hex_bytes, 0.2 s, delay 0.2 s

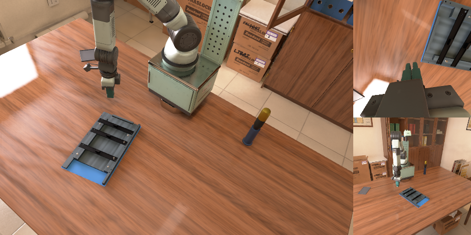R -195 848 781, -1 100 0, 3 0 -100, 6. Camera 1703, 10 78 62, 99 -12 0

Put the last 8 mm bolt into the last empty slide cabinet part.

8A89FE8237F87FF4F5F56
